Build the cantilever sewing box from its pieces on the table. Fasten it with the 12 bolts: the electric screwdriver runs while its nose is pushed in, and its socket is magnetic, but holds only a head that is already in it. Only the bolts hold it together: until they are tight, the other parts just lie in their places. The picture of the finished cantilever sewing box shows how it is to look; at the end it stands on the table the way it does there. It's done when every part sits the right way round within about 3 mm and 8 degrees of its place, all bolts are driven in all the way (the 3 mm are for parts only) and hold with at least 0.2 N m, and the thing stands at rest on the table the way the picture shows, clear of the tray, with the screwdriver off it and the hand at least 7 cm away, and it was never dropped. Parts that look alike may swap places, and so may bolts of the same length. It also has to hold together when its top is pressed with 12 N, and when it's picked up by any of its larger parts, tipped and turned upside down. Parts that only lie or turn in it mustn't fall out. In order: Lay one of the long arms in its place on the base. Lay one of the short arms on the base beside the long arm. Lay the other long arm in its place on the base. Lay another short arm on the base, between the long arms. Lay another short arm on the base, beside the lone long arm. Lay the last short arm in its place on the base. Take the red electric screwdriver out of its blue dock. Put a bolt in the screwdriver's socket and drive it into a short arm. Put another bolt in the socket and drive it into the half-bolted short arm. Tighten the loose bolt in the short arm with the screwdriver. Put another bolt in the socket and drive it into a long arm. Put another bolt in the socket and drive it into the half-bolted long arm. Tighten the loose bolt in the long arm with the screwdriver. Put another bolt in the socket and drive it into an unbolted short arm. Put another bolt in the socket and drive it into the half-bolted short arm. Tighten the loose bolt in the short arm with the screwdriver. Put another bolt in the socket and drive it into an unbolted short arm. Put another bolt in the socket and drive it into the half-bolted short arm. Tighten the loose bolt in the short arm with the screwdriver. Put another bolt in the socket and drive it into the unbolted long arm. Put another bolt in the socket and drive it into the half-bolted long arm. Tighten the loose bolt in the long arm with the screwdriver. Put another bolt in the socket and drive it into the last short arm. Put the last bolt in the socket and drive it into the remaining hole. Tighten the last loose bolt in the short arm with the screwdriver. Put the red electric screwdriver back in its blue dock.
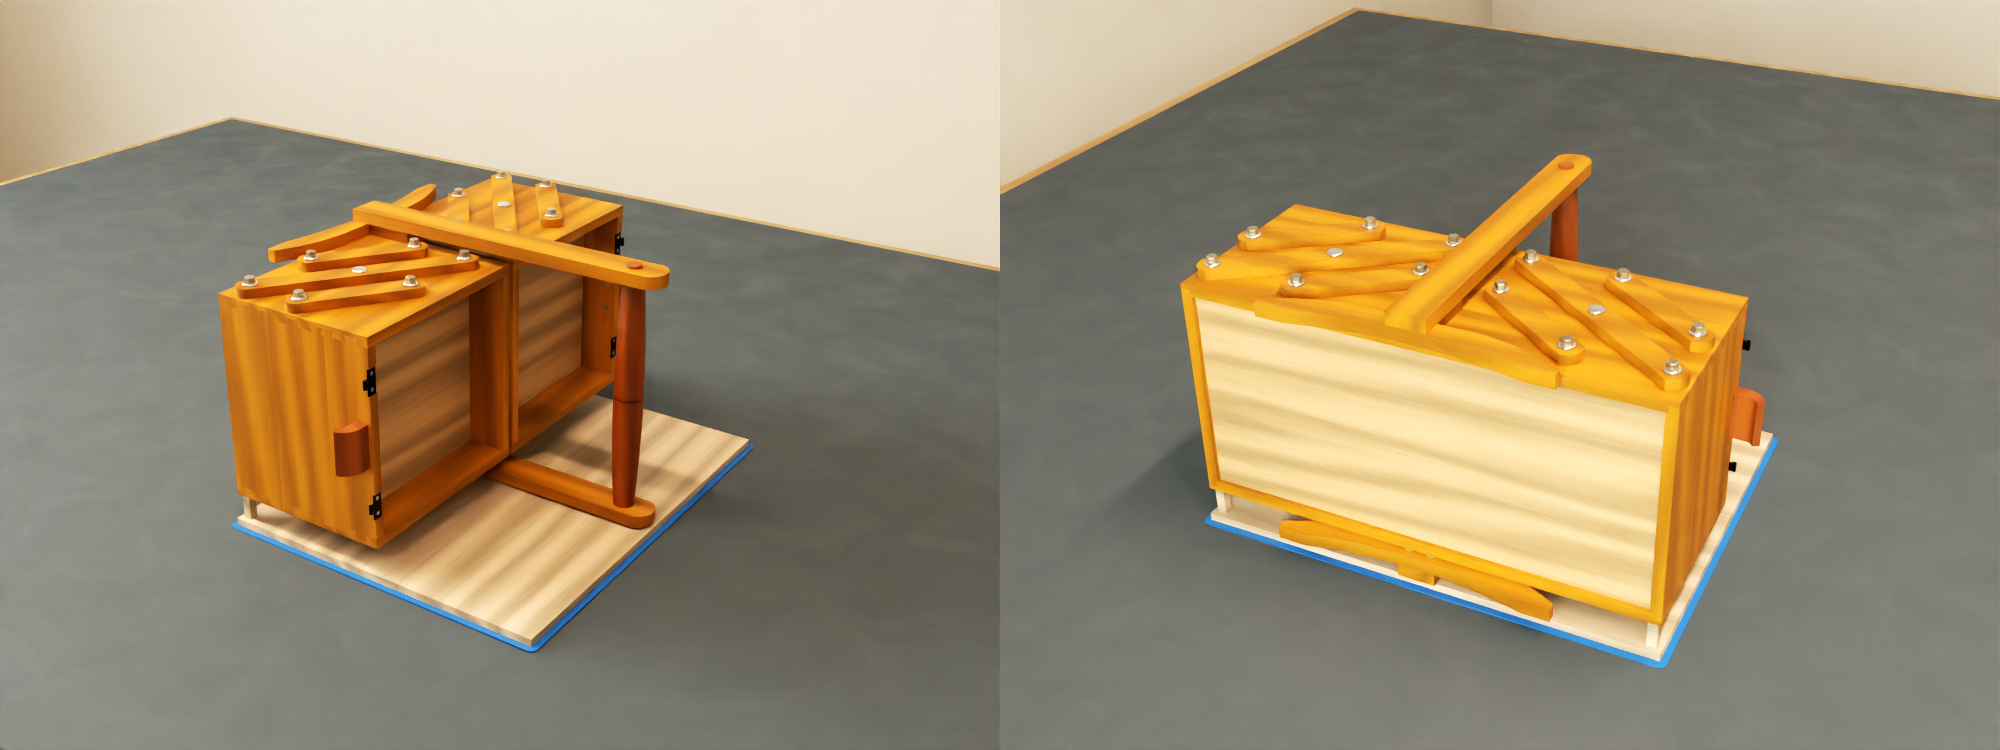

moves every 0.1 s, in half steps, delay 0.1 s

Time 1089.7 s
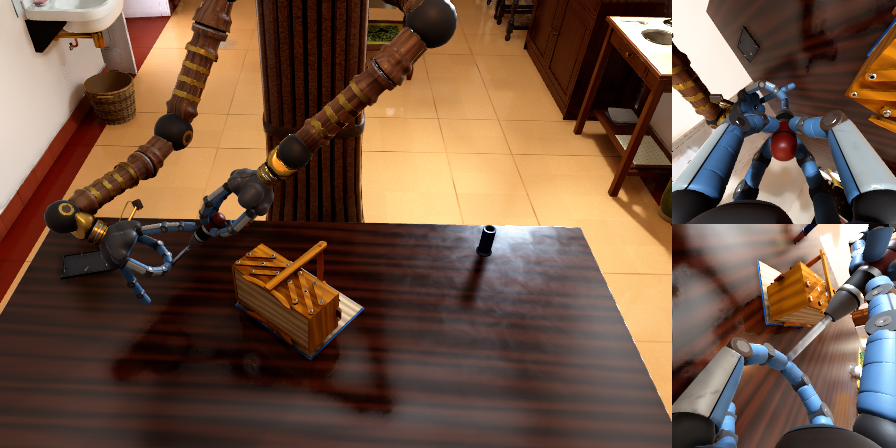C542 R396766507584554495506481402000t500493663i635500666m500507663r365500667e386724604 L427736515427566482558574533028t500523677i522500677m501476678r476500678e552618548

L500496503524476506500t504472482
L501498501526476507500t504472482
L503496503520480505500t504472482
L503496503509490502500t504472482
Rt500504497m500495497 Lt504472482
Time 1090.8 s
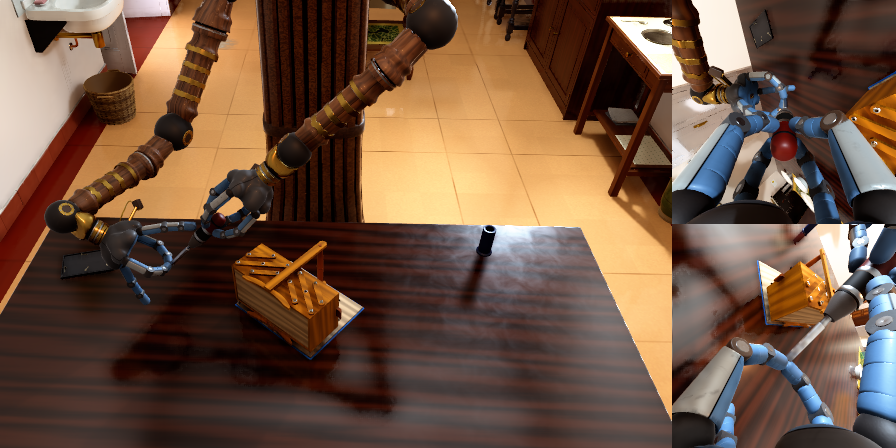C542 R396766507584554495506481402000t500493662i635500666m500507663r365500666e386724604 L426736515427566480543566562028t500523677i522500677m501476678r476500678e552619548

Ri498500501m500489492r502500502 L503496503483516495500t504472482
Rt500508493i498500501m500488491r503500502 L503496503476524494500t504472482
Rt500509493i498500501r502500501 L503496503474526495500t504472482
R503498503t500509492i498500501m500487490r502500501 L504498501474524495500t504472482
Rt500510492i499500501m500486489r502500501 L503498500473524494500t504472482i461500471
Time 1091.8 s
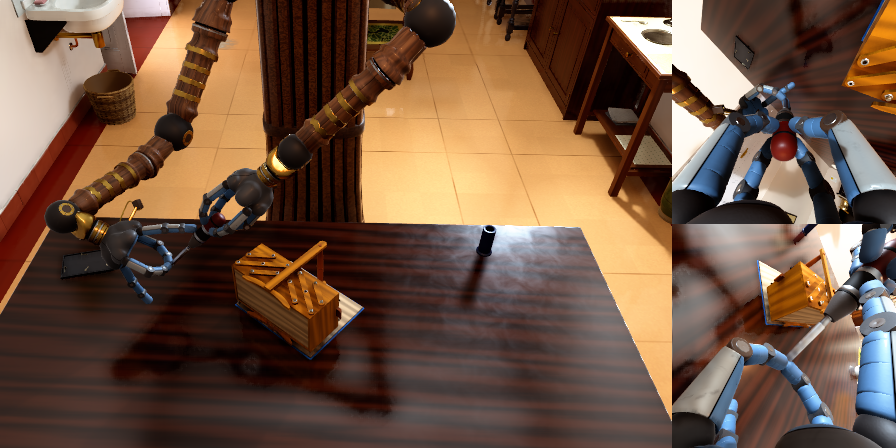C542 R396766507584554495506481402000t500493663i630500670m500507663r371500670e386725604 L426736515427566483565575510028t500523677i522500677m500476678r476500678e551617548

Ri506500496r494500496 L501494501476524494500t504472482
Rt500504496m500495496 L503496503474524495500t504472482
Rt500505496 L503498503474524495500t504472482
Rm500494495 L503496503474524493500t504472482
Rt500504497m500496497 L503496503474524493500t504472482
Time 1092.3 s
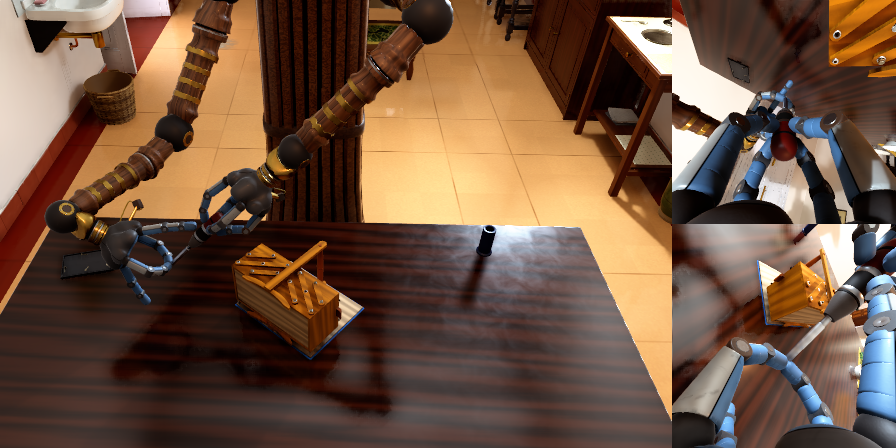C542 R396766507584554495506481402000t500493663i636500666m500507663r365500666e386725604 L427736514427566484568569476028t500523677i522500677m500476678r476500678e550616548

Ri501500499r498500499 L500496503474524495500t504472482
L503496503474524495500t504472482
Rm500495496 L503496503481518496500t504472482
Rm500496497 L503496503491508498500t504472482
Lt504472482i462500473
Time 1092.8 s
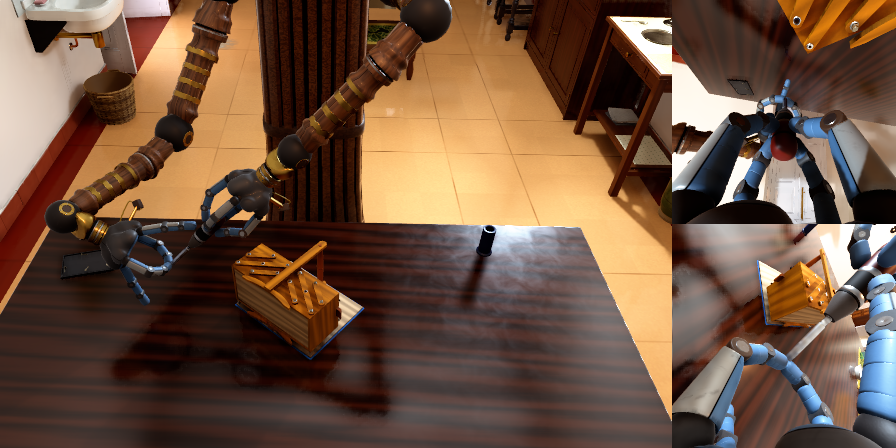C542 R396766507584554495506481402000t500493663i637500665m500507663r362500665e386725604 L427736514427567485563557447028t500523677i522500677m500476678r476500678e549615549

Ri501500499 Lt504472482
Rr499500499 Lt504472482i461500472
Lt504472482
Lt504472482
Lt504472482
L506492505501498501500t504472482
L510488507506494503500t504472482
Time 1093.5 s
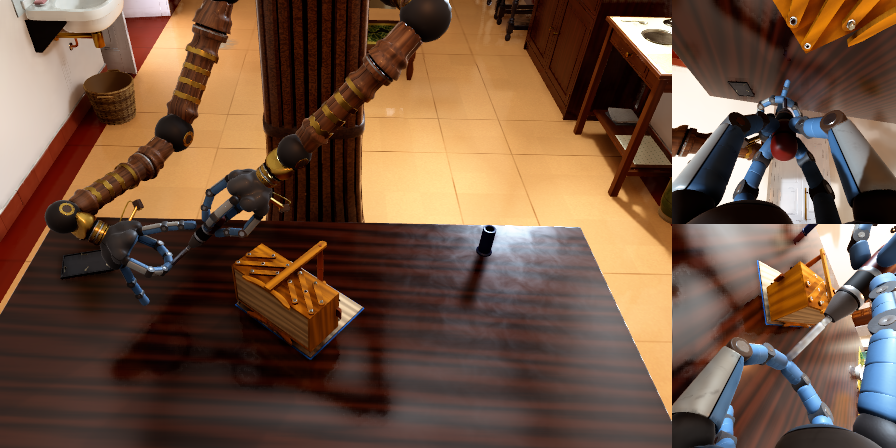C542 R396766507584554495506481402000t500493663i638500664m500507663r362500664e386725604 L427736514427567485563556446028t500523677i522500677m501476678r476500678e549615549

L513486507516484504500t504472482
Rm499495497r501500500 L509488505527474506500t504472482i462500473
Rt500505496i499500501m499494496r501500501 L507490504533468509500t504472482
Rm499494495r502500501 L507492504533466509500t504472482i461500472
Rt500506495i498500502m499493495r502500502 L507492504533468509500t504472482
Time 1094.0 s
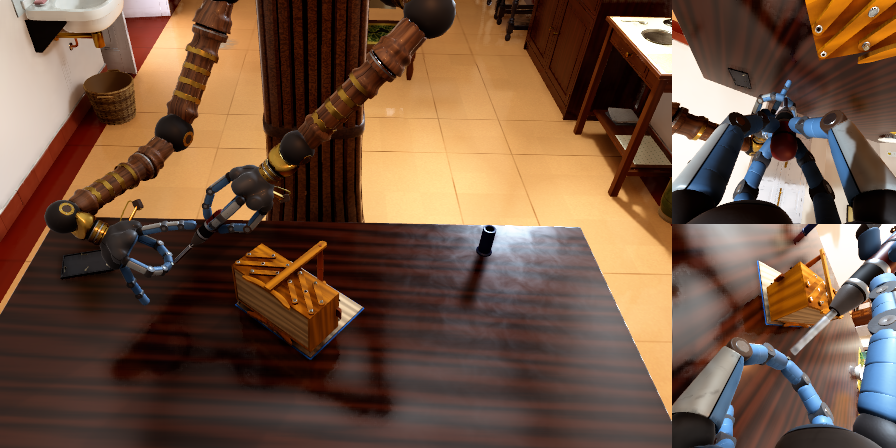C542 R396766507584554495506481402000t500493663i638500664m500507663r362500664e386725604 L428734515427567484568567471028t500523677i522500677m501476678r476500678e551613549

Ri497500502m499492494r503500502 L506492505533468509500t504472482
Rt500507494m499491493 L507492504534468510500t504472482
Ri498500502r502500502 L506492505533468511500t504472482
Rt500508493i498500501m499490492r502500501 L507494504532468510500t504472482
Rm499489491r503500502 L507492504533468509500t504472482
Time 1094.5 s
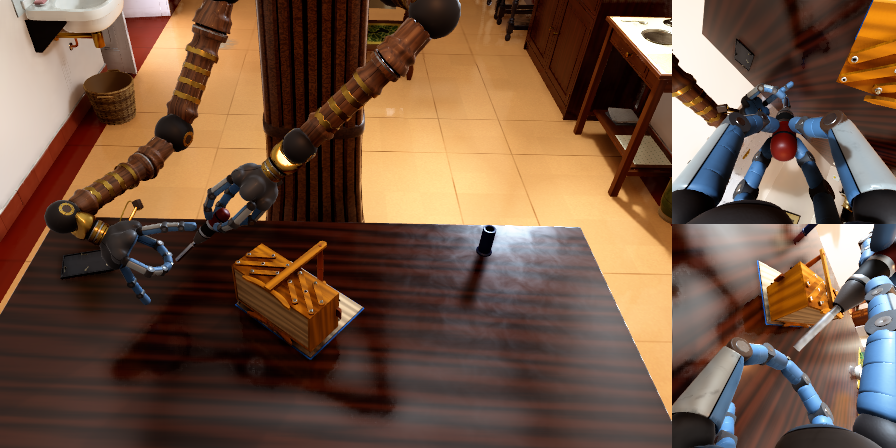C542 R396766507584554495506481402000t500493663i635500666m500507663r365500666e386725604 L430733515427566482564575516028t500523677i522500677m501476678r476500678e554613549

Rt500509493i500500499m499488491 L507492504534468510500t504472482
Rt500509492i499500501m499488490r501500501 L507492504532468510500t504472482
Ri498500502m499487490r502500501 L507492504527472509500t504472482
Rt500507494m499490493 L504492504523478508500t504472482
Rt500504496i499500500m499494496r499500499 L504494504t504472482
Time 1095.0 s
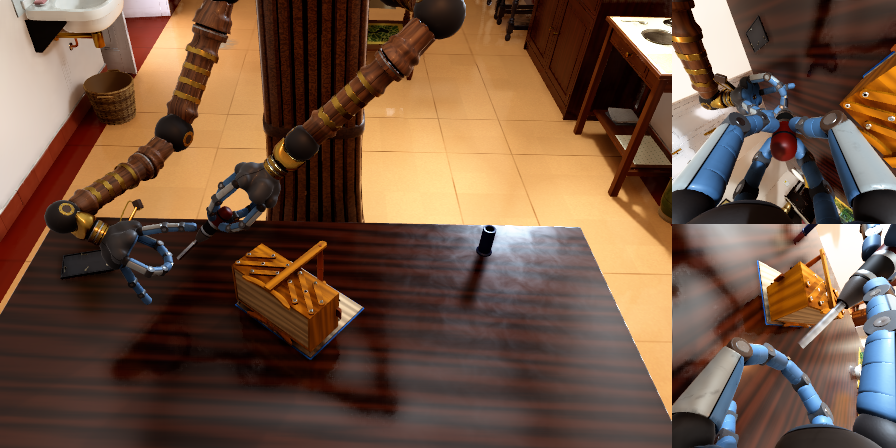C542 R396766507584554495506481402000t500493663i632500668m500507663r369500669e386725604 L431731516427566481547568555028t500523677i522500677m501476678r476500678e556613549

Rt500503497i503500498m499496497r496500497 L504496504503498503500t504472482
Ri505500496r495500497 Lt504472482
Rt500504497i505500496r495500497 Lt504472482
Rt500505496i503500498m499495496 Lt504472482
Rm499494496 Lt504472482
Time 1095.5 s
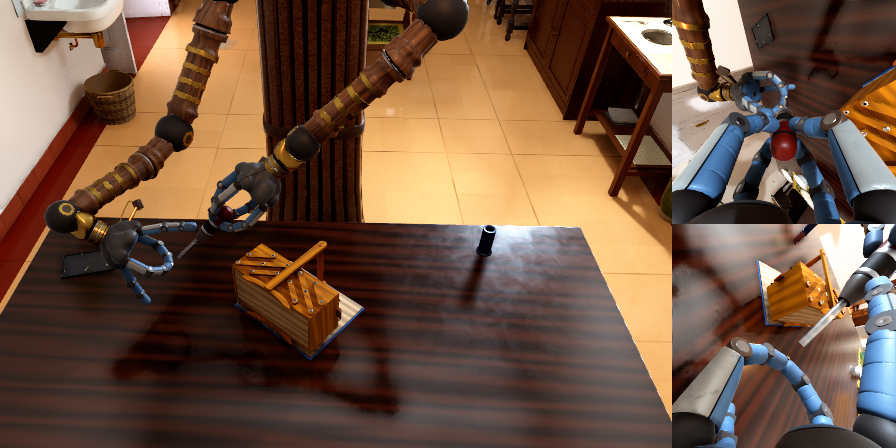C542 R396766507584554495506481402000t500493663i635500666m500507663r364500666e386725604 L431731516427566481543566562028t500523677i522500677m501476678r476500678e558614549

Rt500506495i499500501m499493495r501500501 Lt504472482
Rm499492494r502500501 Lt504473482
Ri498500501r502500502 Lt504473482
Rt500507494i498500501m499491493r502500501 L503496503500498500500t504472482
Ri498500501m499490492r502500501 Lt504472482
Rt500508493i498500501m499489492r500500499 L500496503t504473482
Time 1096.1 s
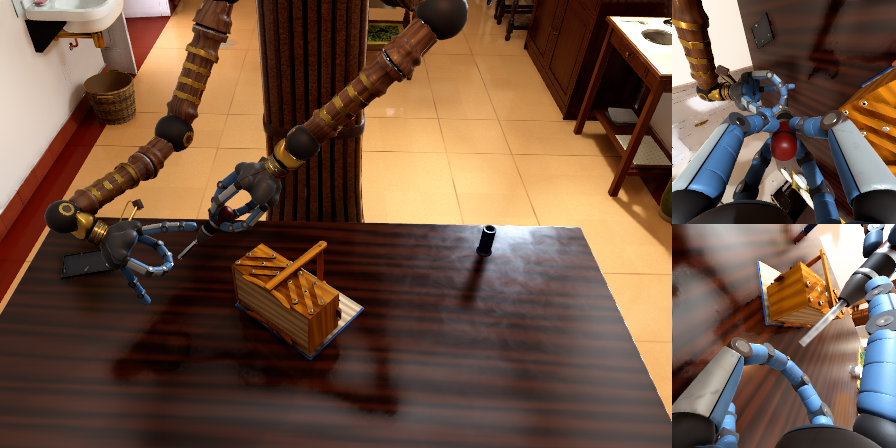C542 R396766507584554495506481402000t500493663i634500667m500507663r366500667e386725604 L431731516427566480543566562028t500523677i522500677m500476678r476500678e557614549

Ri498500501m499489491r502500501 Lt504473482m500542469
Rt500509492i498500501m499488490 Lt504473482
Ri498500501m499487490r503500502 Lt504472482
Rt500510492i499500502r503500502 Lt504472482i461500471
Rt500507494i500500501m499491493r502500501 Lt504473482
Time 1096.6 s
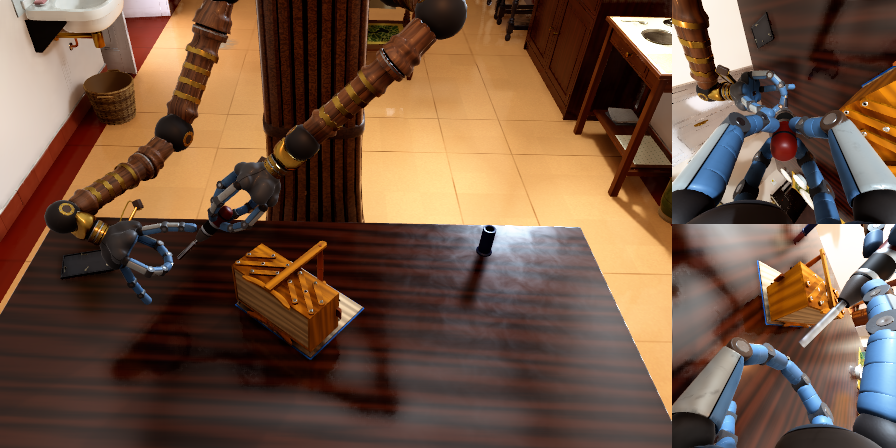C542 R396766507584554495506481402000t500493663i631500668m500507663r369500668e386725604 L431731516427566480543566562028t500523677i522500677m500476678r476500678e557614549

Rt500505496i501500500m499495496r499500500 Lt504473482
Rt500504497i503500498m499496497r496500498 Lt504473482r536499475
Ri505500496r495500497 Lt504473482
Rr496500497 Lt504473482
Rt500504496m499495496 Lt504473482
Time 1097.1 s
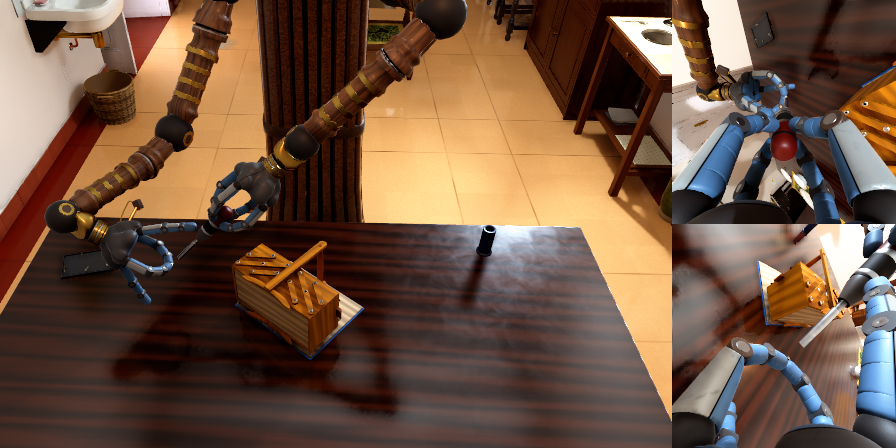C542 R396766507584554495506481402000t500493663i634500667m500507663r365500667e386725604 L431731516427566480543566562028t500523677i522500677m500476678r476500678e557614549

Rt500505495m499494495r499500499 Lt504473482
Rm499493495 Lt504473482
Rt500506495i499500501m499492494r501500501 Lt504473482
Ri498500501r502500501 Lt504473482
Rt500507494i498500502m499491493 Lt504473482
Ri498500502m499490493r502500501 Lt504473482
Rt500508493i498500502m499489492r501500501 Lt504473482
Ri498500501m499488491r502500502 Lt504473483i461500472
Rt500509492 Lt504473483
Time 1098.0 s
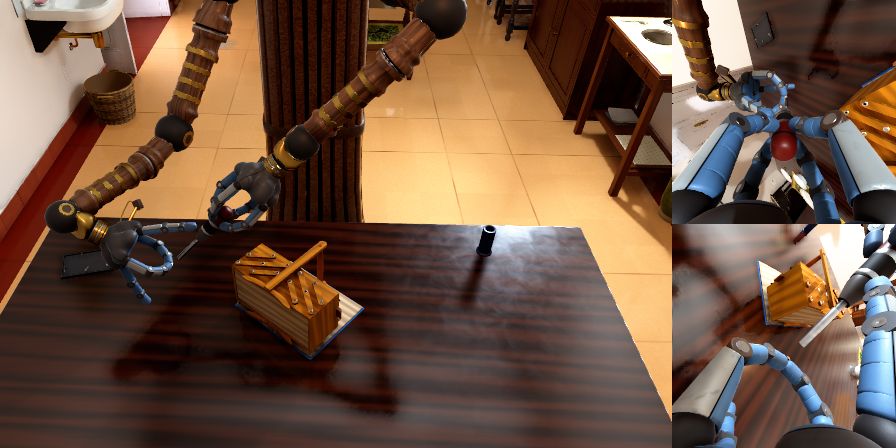C542 R396766507584554495506481402000t500493663i634500667m500507663r366500667e386725604 L431731516427566480543566562028t500523677i522500677m500476678r476500678e557614549

Ri499500500m499487490r503500502 Lt504473482
Rt500510491i498500501m499486489 Lt504473482
Ri497500502m499486488r502500501 Lt504473482
Rt500509493m499488491 Lt504473482
Rt500506495i499500500m499492494 Lt504473482
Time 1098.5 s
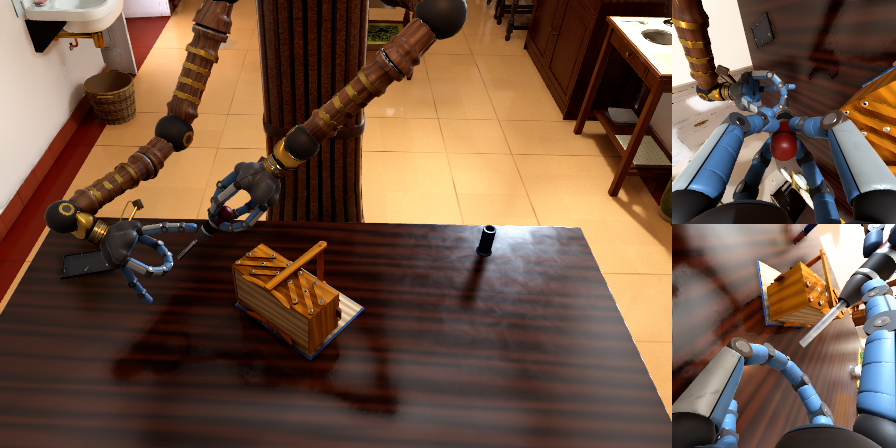C542 R396766507584554495506481402000t500493663i631500669m500507663r370500670e386725604 L431731516427566480543566562028t500523677i522500677m500476678r476500678e557614549

Rt500504497i503500498m499496497r497500498 Lt504473482
Ri506500497r495500497 L500502503500502503500t504473482
Ri506500496r494500496 L494508500499502504500t504473482
Ri504500497r495500497 L493512499499500504500t504473482
Rt500504496i504500496m499494496 L491512498499500504500t504473482
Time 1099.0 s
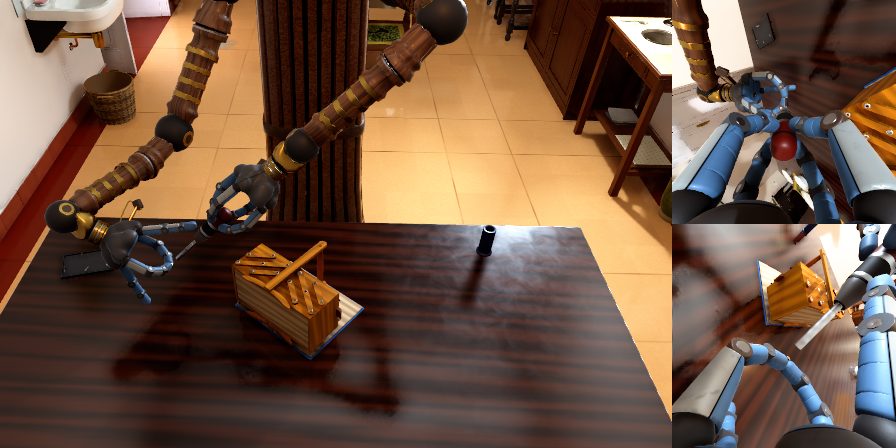C542 R396766507584554495506481402000t500493663i635500667m500508663r365500666e386725604 L430733516426565481543567561028t500523677i522500677m501476678r476500678e558617549

Rr500500499 L492510500t504473482
Rt500505495i507500494m499493495r498500499 L494506500t504473482
Rt500506495i506500495m499492494r500500499 Lt504473482
R503498503i505500496r502500501 L500498503t504473482
Rt500507494m499491493r504500503 Lt504473482
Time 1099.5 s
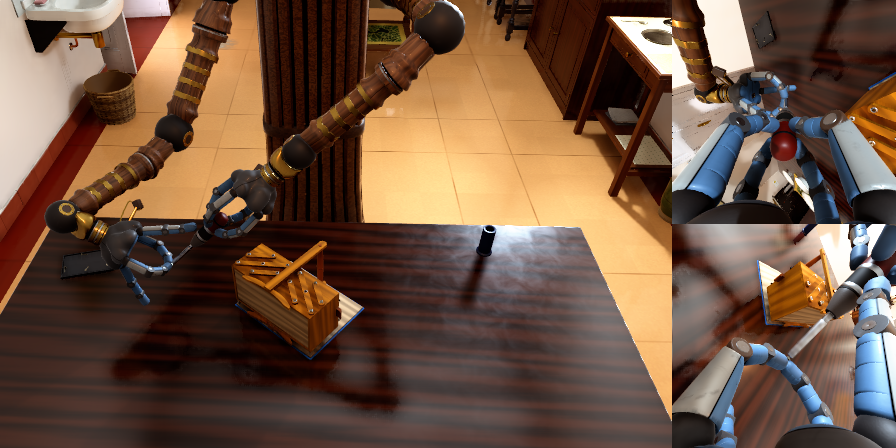C542 R396766507584554495506481402000t500493663i634500667m500507663r363500665e386725604 L428735515426564481542567561028t500523677i522500677m501476678r476500678e557621548

Rm499490492 Lt504473482
Rt500508493i504500497m499489492r503500502 Lt504473482
Ri503500498m499488491 Lt504473483
Rt500509492m499488490r502500501 Lt504473483
Rm499487490r502500501 L503496503t504473482
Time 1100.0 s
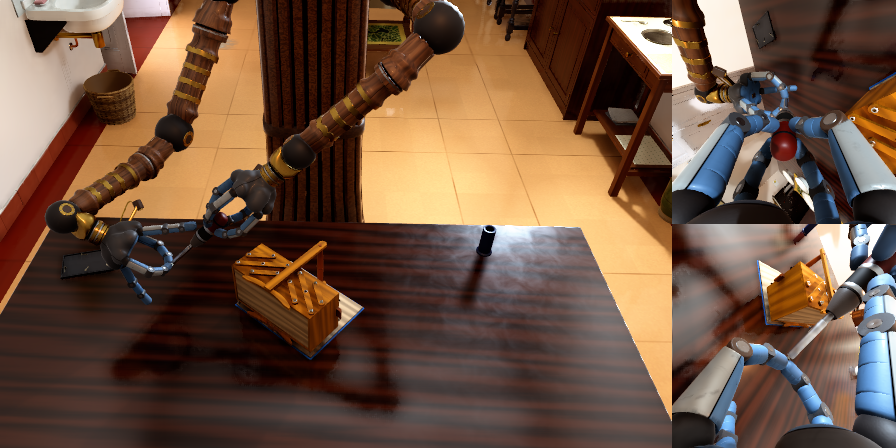C542 R396766507584554495506481402000t500493663i637500665m500507663r368500668e386725604 L428735515426564481542567561028t500523677i522500677m501476678r476500678e557621548

Rt500510491m499486489 Lt504473482
Rt500508493i499500500m499489491r501500501 Lt504473482
Rt500506495i499500500m499493495r499500500 Lt504473483
Rt500504497i500500499m499496497r497500499 Lt504473483r535500475
Ri499500500r496500497 Lt504473483
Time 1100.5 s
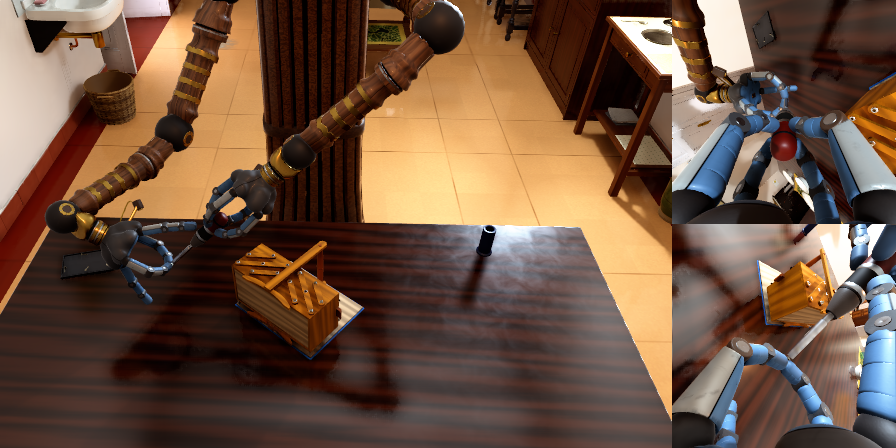C542 R396766507584554495506481402000t500493663i636500665m500507663r368500669e386725604 L428735515426564481542567561028t500523677i522500677m500476678r476500678e557621548

Ri501500500r496500497 Lt504473483i461500471
Rr496500497 Lt504473483i460500471
Rt500504496m499495496 Lt504473483
Rt500505496i501500499m499494496r499500499 Lt504473483m501542469
Rt500505495i503500498m499493495r501500501 Lt504473482
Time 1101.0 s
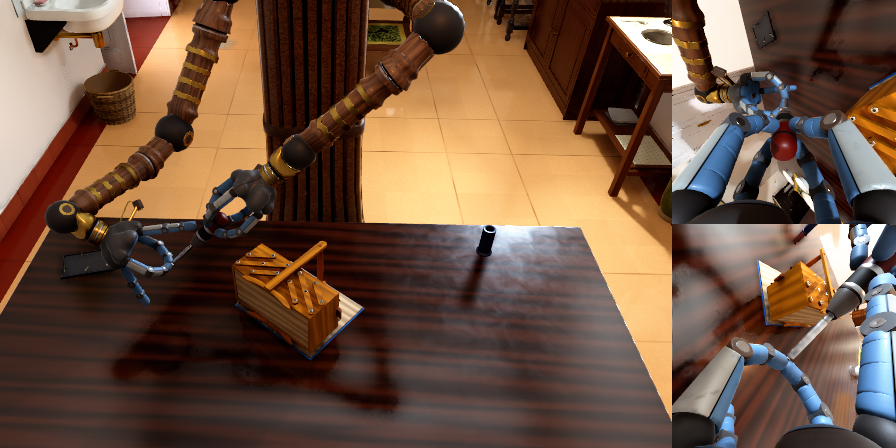C542 R396766507584554495506481402000t500493663i638500665m500507663r363500665e386725604 L428735515426564481542567561028t500523677i522500677m500476678r476500678e557621548

Rt500506495i502500498r502500501 Lt504473483i461500472
Rm499492494 Lt504473483
Rt500507494m499491493r502500501 Lt504473483
Ri502500498r502500501 Lt504473483
Rt500508493m499489492 Lt504473483
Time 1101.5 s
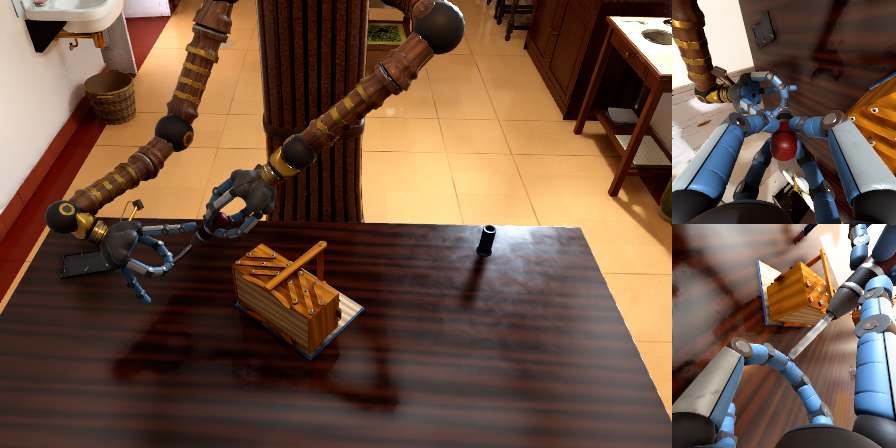C542 R396766507584554495506481402000t500493663i635500667m500507663r366500666e386725604 L428735515426564481542567561028t500523677i522500677m500476678r476500678e557621548

Ri504500497m500489491r502500501 Lt504473483
Rt500509492i504500497m500488490r502500501 Lt504473483
Rm500487490r502500502 Lt504473483
Ri502500498m500488490 Lt504473483
Rt500506495m500492494 Lt504473483
Rt500504497i503500497m500496497r499500499 Lt504473483
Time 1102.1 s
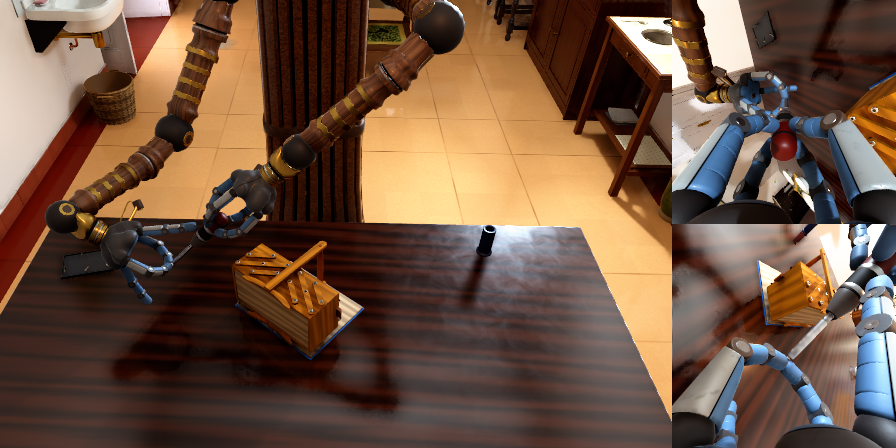C542 R396766507584554495506481402000t500493663i635500667m500507663r369500669e386725604 L428735515426564481542567561028t500523677i522500677m500476678r476500678e557621548

Ri506500495r496500497 Lt504473483
Ri508500494r495500496 Lt504473483
Rr495500497 Lt504473483
Rt500504496m500495496 Lt504473483
Rt500505496m500494496r499500500 Lt504473483
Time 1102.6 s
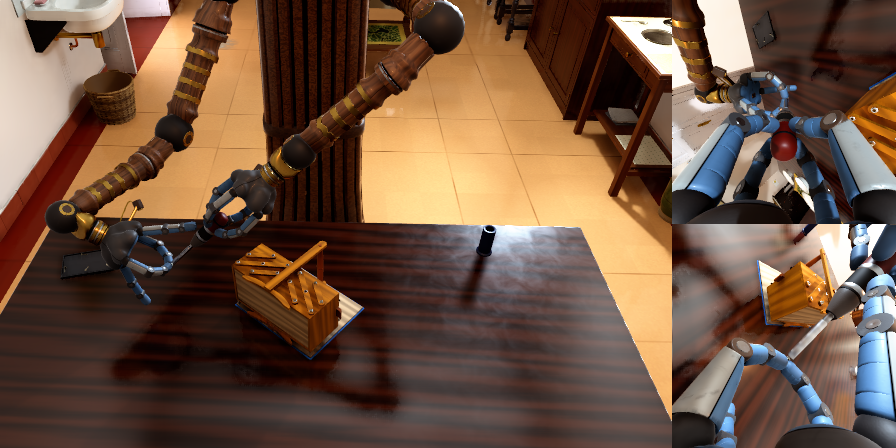C542 R396766507584554495506481402000t500493663i638500665m500507663r364500665e386725604 L428735515426564481542567561028t500523677i522500677m500476678r476500678e557621548

Rt500505495m500493495r501500501 Lt503473483
Rt500506495i499500500m500492494r499500499 Lt503473483r535499476
Rr498500498 Lt503473483i461501472
Rt500507494i499500501m500491493r499500499 Lt503473483
Ri495500504m500490493r503500502 Lt503473483
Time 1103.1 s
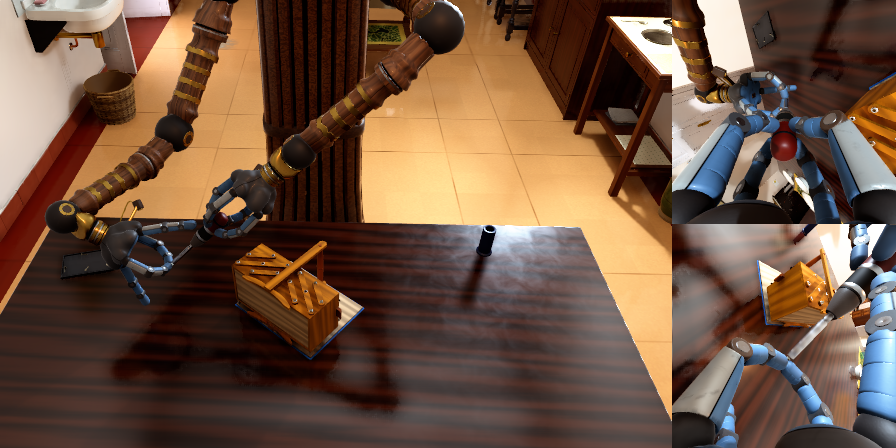C542 R396766507584554495506481402000t500493663i639500664m500507663r362500664e386725604 L428735515426564481542567561028t500523677i522500677m500476678r476500678e557621548

Rt500508493m500489492r504500503 Lt503473483
Ri498500501m500488491r504500503 Lt503473483
Rt500509492i499500501m500488490r504500503 Lt503473483
Ri498500501m500487490 Lt503473483
Lt503473483
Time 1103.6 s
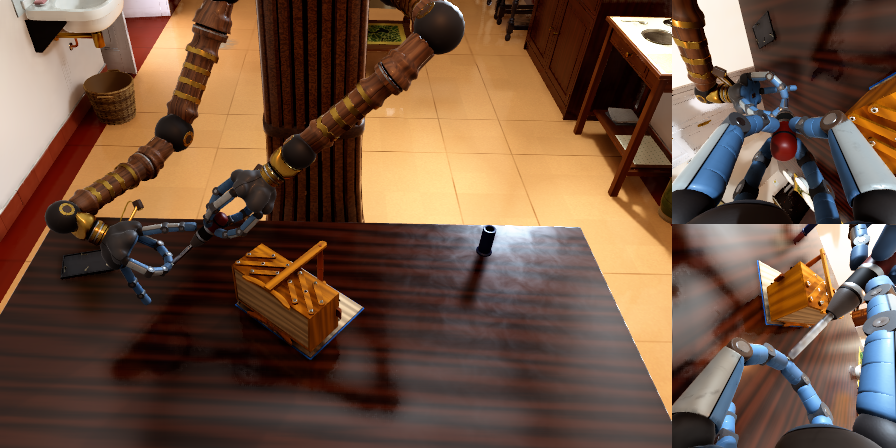C542 R396766507584554495506481402000t500493663i636500666m500507663r366500667e386725604 L428735515426564481542567561028t500523677i522500677m501476678r476500678e557621548

Rt500507494i499500500m500490493 Lt503473483
Rt500505496i499500500m500495496r499500499 Lt503473483
Rt500504497i502500499m500496497r498500498 L500498503t503473483
Ri503500498r496500497 L499500501t503473483
Ri504500497r496500497 L499500501t503473483
